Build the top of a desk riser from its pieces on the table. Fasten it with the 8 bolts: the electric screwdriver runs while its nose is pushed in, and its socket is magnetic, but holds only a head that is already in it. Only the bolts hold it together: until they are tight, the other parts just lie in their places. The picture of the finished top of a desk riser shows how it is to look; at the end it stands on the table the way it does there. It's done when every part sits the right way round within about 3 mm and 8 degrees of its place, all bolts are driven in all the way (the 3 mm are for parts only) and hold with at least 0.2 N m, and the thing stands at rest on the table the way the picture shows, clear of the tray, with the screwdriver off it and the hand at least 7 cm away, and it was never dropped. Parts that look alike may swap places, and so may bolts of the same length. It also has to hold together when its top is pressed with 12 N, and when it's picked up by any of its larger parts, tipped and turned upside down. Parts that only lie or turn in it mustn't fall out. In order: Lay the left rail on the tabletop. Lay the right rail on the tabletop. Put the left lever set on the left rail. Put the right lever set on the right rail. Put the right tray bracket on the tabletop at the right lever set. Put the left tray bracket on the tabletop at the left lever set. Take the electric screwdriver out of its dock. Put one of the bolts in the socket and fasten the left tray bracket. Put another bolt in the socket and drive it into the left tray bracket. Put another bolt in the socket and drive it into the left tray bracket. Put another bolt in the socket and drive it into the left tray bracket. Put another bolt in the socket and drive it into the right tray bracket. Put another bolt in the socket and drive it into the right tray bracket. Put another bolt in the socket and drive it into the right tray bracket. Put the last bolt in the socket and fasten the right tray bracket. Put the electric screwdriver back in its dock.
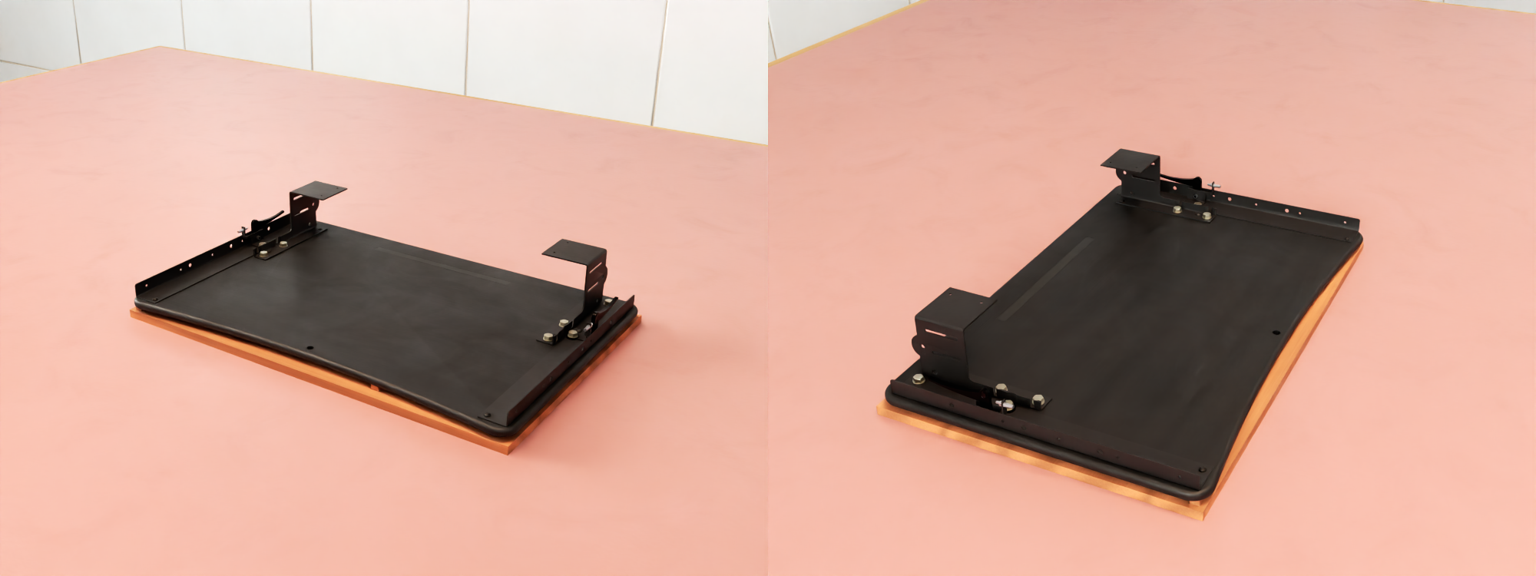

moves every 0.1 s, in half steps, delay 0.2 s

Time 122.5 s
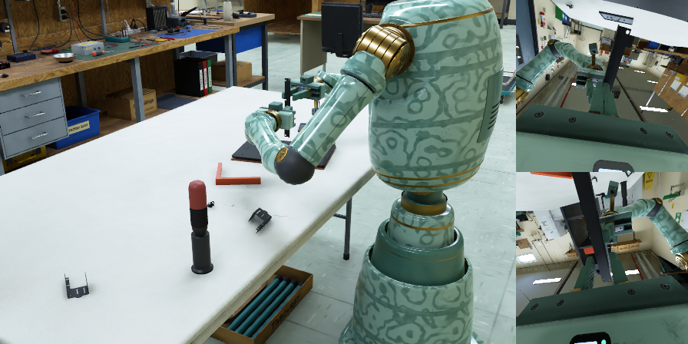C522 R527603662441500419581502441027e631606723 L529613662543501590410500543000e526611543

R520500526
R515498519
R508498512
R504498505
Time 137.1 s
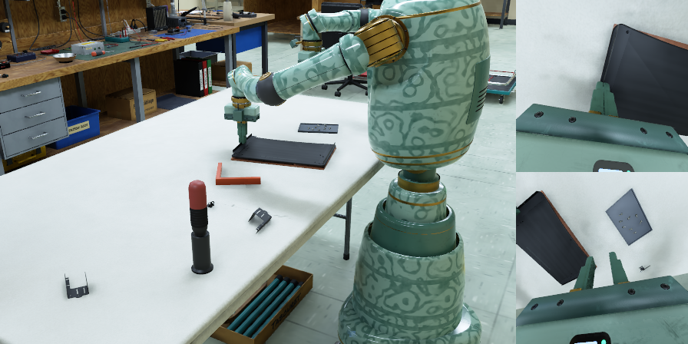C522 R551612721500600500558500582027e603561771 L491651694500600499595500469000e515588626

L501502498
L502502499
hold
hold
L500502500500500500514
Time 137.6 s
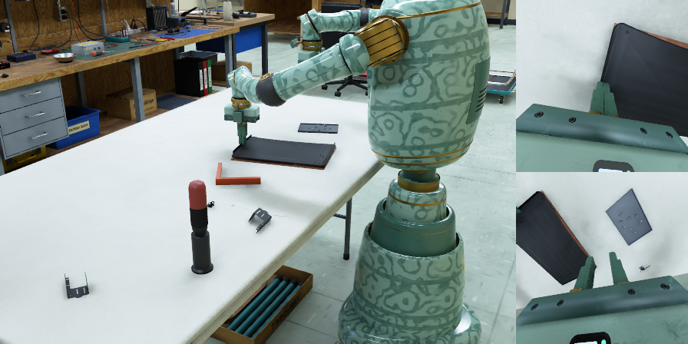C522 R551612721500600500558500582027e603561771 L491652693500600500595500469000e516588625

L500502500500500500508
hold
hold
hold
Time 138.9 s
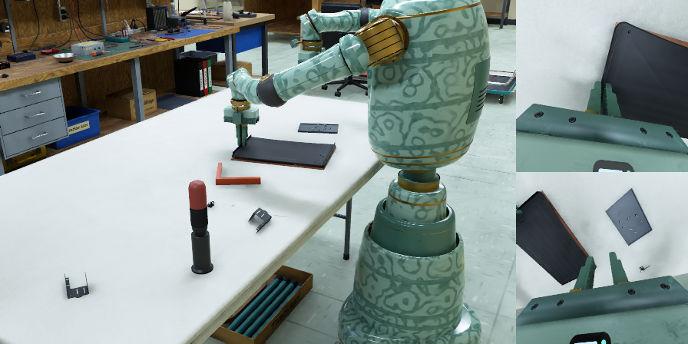C522 R551612721500600500558500582027e603561771 L490653693500600500595500469006e516589625

L503500503
L504500505
L501500504
L499500502
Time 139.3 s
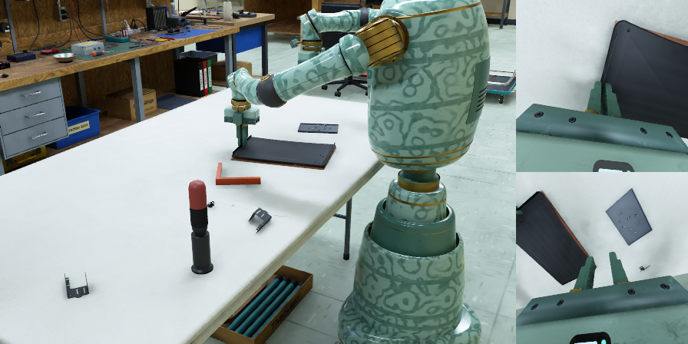C522 R551612721500600500558500582027e603561771 L491653693500600500595500469006e516589625

L496500501
L498500499501500502500
L497502497
L499502496
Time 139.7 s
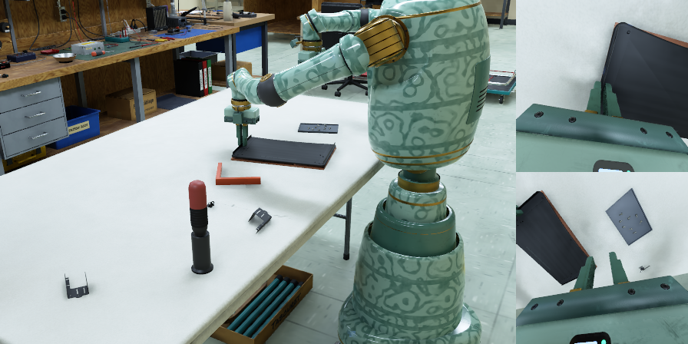C522 R551612721500600500558500582027e603561771 L491653693500600499595500469006e516589626

L501502498
hold
hold
hold
L501502498
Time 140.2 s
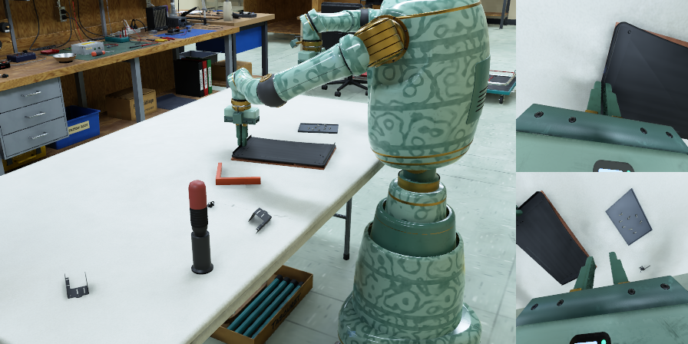C522 R551613721500600500558500582027e603561771 L490653693499600500595501469006e516589625

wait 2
L501500498
L501496498
L501490498500500500508
L500478500
L500470500500500500522
L500464500
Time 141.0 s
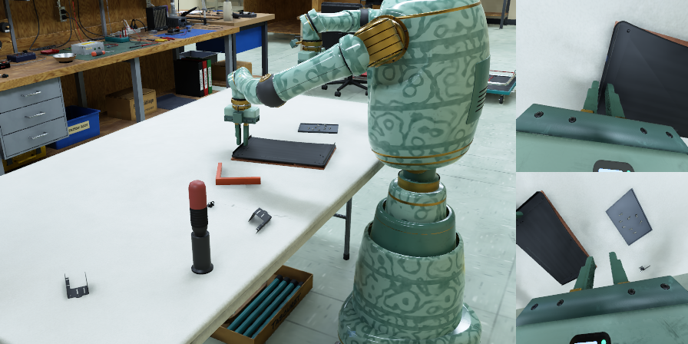C522 R551613721500600500558500582027e603561771 L490652693499600500595501469014e516589625

L502466499500500500515
L500472500
L500482500
L502492499
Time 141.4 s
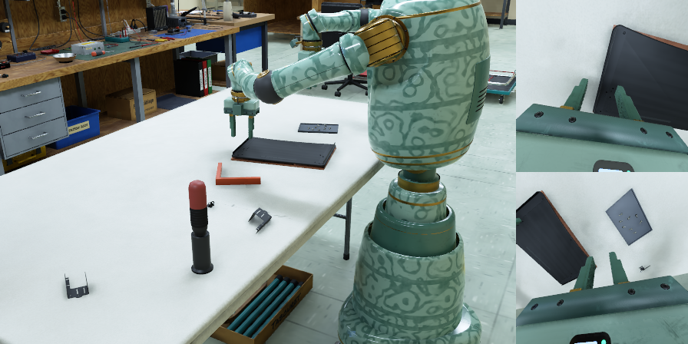C522 R551612721500600500558500582027e603561771 L490645693499600500595501469051e514586624

hold
hold
hold
L500498500
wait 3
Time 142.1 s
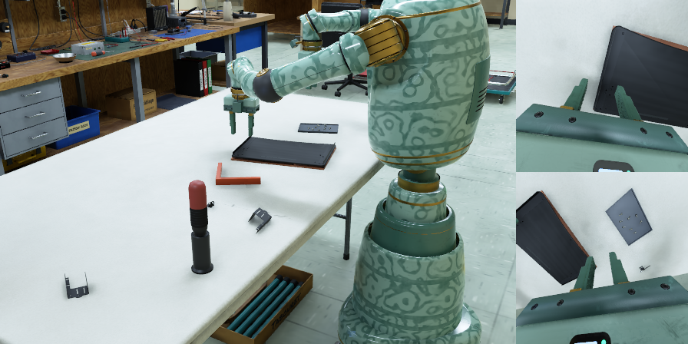C522 R551612721500600500558500582027e603561771 L490643693499600500595501469051e513585624

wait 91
R502500499500500500507
R508504508501496502500
R518510520501492502521
R532518533499488504500
R544528546500484506518
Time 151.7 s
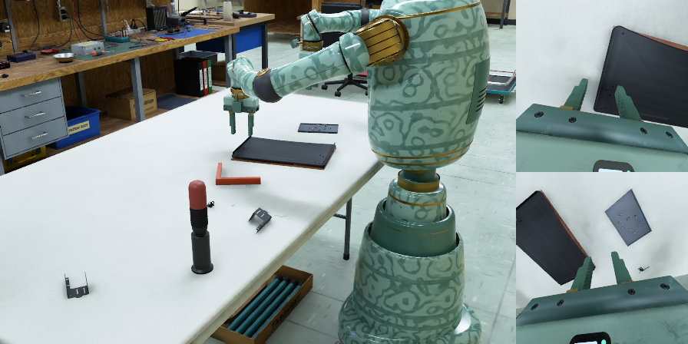C522 R552613722499600500556500583048e604561771 L490643693499600500595501469051e513585624

R555536557500478506500
R561538562500476508511
R566538565498476509500
R566538565500474508500
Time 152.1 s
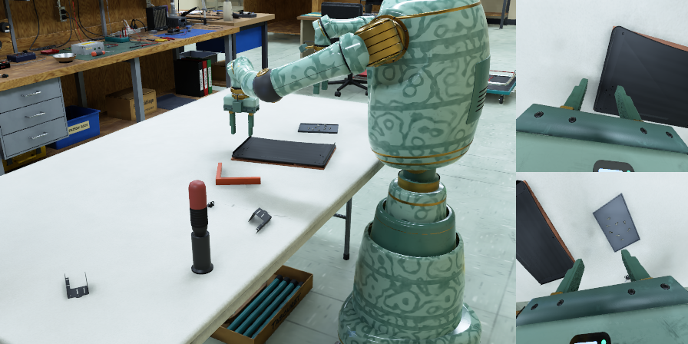C522 R562620733495600499544503590079e618567777 L490643693499600500595501469051e513585624

R563538564500474508500
R561538564502476508500
R558538561502478508500
R552534554502478508504
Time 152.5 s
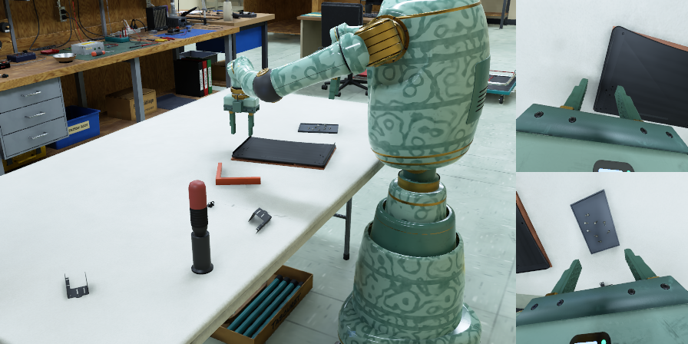C522 R574627745489599497529506596079e643571780 L490643693499600500595501469051e513585624

R540526541502484506500
R526516528501490504497
R514508515501494502500
hold
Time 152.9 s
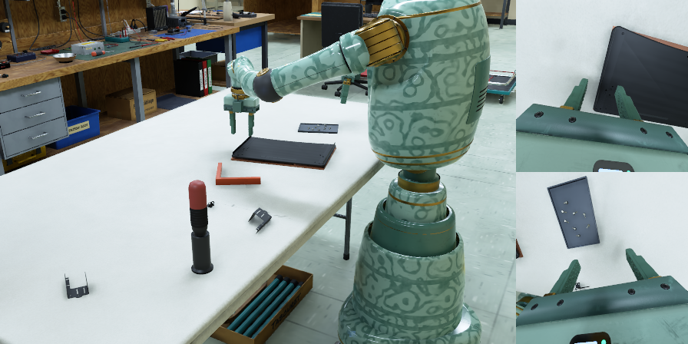C522 R585635757484599496513506599083e661568779 L490643693499600500595501469051e513585624

hold
hold
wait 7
B498501500
B489505500
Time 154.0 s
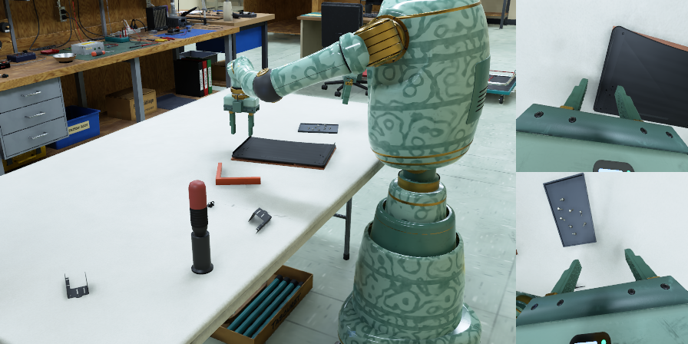C522 R586635758484599496511506599080e664566778 L490643693499600500595501469051e513585624

B476512500
R504496493501500502500 L505496495500500500500 B465518500
B456523499
B450526499
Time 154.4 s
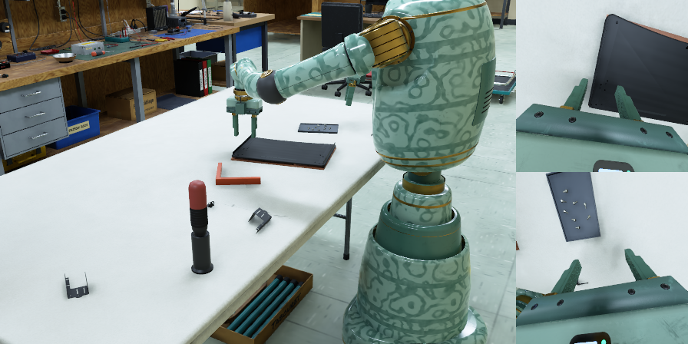C522 R590636752484599496511506599080e667567774 L494644687499600499595501469051e516585619

R502498499 B450525500
B456522500
B465518500
B476513500
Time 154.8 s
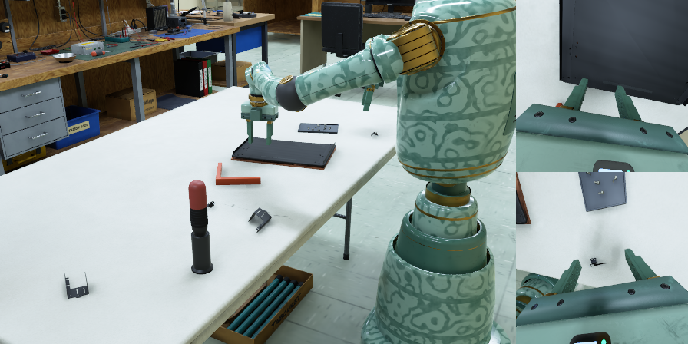C522 R601635734483599496511506599080e679566754 L506643669499600500595501469051e528585600

hold
hold
hold
hold
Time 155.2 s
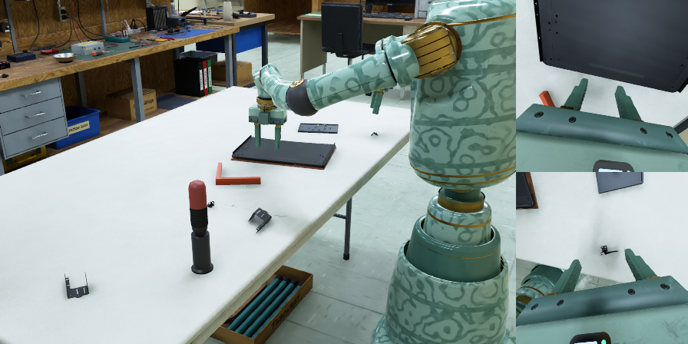C522 R607635724483598496511505599080e685566744 L512643659499600500595501469051e534585590

hold
hold
L500500500
hold
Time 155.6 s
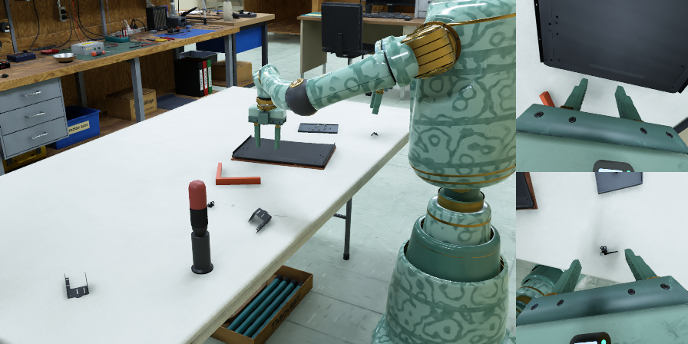C522 R607635724483599496511506599080e685566744 L512643660499600500595501469051e534585590

hold
hold
hold
hold
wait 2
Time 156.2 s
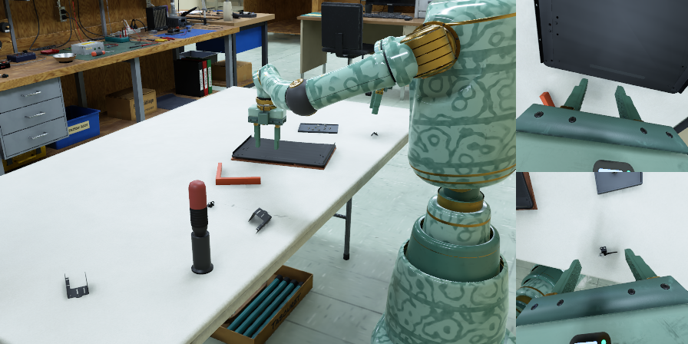C522 R607636725483599496511506599080e685566744 L511643660499600499595501469051e534585590

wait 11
R500504500500500500487
R502518499
R501534498500500500476
R501552498
R501562498500500500485
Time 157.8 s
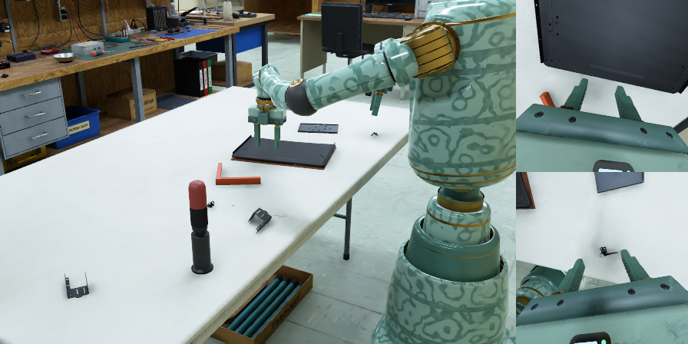C522 R607638725483599496511506599052e685567744 L511643660499600499595501469051e534585590

R501560498
R499550498
R499538496
R499526498
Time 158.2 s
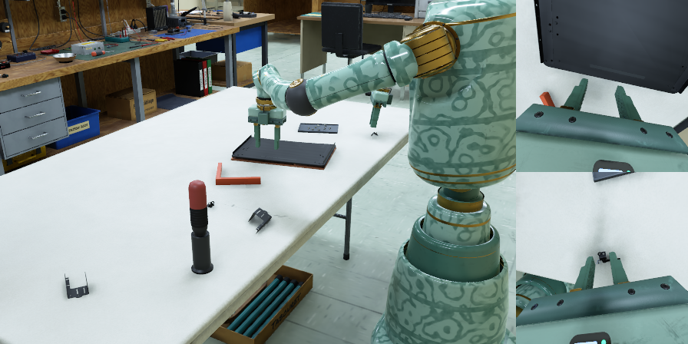C522 R607651724484599496511506599028e683572744 L511643660499600499595501469051e534585590

R498516499
R499508498
hold
hold
